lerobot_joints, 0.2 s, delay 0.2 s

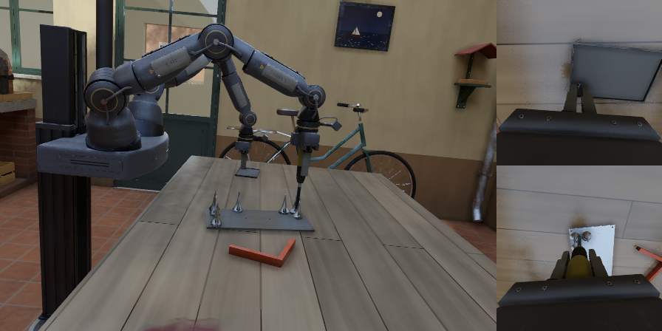R joints -14 64 -18 52 -4 66 -2, 646 -147 156, 1 0 -100, 16 -99 0, 35. L joints 20 50 -15 91 -13 29 155, 455 410 15, 0 0 -100, -10 -99 0, 8. Torso joints 548. Base. Camera 482 -1251 415, 0 97 -23, 100 2 9
{"right_j1.pos": -13.6, "right_j2.pos": 64.1, "right_j3.pos": -17.8, "right_j4.pos": 51.9, "right_j5.pos": -4.1, "right_j6.pos": 66.3, "right_j7.pos": -2.4, "right_grip.pos": 31, "left_j1.pos": 20.4, "left_j2.pos": 50.4, "left_j3.pos": -14.6, "left_j4.pos": 91.3, "left_j5.pos": -12.5, "left_j6.pos": 29.5, "left_j7.pos": 155.5, "left_grip.pos": 7, "t1.pos": 548.0, "forward.pos": 0.0, "left.pos": 0.0, "turn_left.pos": 0.0}

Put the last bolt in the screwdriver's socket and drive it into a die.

{"right_j1.pos": -13.0, "right_j2.pos": 65.2, "right_j3.pos": -17.6, "right_j4.pos": 52.0, "right_j5.pos": -4.0, "right_j6.pos": 65.1, "right_j7.pos": -2.5, "right_grip.pos": 0, "left_j1.pos": 20.3, "left_j2.pos": 51.2, "left_j3.pos": -14.6, "left_j4.pos": 90.1, "left_j5.pos": -12.4, "left_j6.pos": 30.6, "left_j7.pos": 155.5, "left_grip.pos": 0, "t1.pos": 547.9, "forward.pos": 0.0, "left.pos": 0.0, "turn_left.pos": 0.0}
